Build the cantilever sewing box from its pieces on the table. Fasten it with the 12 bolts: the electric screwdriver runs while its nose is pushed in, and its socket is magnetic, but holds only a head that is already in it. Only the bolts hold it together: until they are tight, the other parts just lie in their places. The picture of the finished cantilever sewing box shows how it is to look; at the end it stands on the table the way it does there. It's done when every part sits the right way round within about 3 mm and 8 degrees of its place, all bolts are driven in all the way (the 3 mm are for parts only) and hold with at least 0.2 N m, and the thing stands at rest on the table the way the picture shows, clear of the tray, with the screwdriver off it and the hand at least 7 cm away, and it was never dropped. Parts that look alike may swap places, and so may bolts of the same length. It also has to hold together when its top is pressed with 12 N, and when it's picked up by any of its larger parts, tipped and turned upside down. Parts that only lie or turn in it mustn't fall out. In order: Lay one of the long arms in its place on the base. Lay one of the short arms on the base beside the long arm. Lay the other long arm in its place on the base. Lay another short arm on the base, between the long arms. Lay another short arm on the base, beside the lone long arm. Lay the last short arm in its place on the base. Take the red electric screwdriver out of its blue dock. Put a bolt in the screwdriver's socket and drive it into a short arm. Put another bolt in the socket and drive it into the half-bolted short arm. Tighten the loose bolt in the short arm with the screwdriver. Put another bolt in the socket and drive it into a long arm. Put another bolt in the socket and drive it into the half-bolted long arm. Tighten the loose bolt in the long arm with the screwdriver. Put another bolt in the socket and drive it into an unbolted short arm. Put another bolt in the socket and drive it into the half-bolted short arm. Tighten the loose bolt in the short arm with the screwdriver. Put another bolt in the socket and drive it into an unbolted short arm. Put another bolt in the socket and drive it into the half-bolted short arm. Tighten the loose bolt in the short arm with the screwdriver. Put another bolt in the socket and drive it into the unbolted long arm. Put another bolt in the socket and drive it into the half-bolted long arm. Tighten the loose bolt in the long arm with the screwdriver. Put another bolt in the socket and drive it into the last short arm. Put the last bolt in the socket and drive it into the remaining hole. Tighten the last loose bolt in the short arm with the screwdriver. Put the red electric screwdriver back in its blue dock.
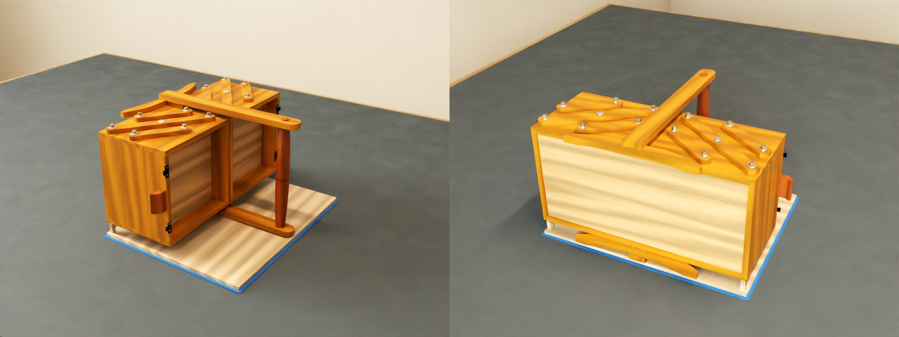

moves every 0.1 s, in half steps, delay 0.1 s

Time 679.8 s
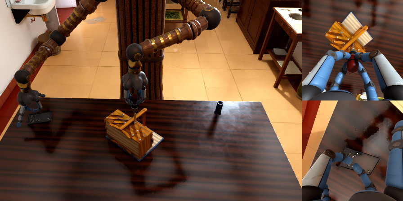C542 R309794552492600501597508478010t500485663i644500659m500515663r354500658e343712652 L480722501497600499563503577028t500523678i522500677m500476678r476500678e573630550

Lt503473482
Lt503473483
Lt503473483
Lt503473483
Lt503473482
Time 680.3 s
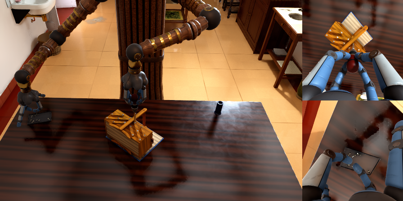C542 R309794552492600501597508478010t500485663i644500659m500515663r354500658e343712652 L480722501497600499563503577028t500523678i522500677m500476678r476500678e573630550

Lt503473482
Lt503473482
L503500503t503473483
L503504503t503473483
Lt503473483
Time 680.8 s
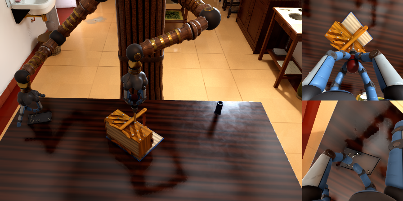C542 R309794552492600501597508478010t500485663i644500659m500515663r354500658e343712652 L480723501497600499563503577028t500523678i522500677m500476678r476500678e573630550

L503500503t503473482
Lt503473482
Lt503473482
Lt503473483
Lt503473483
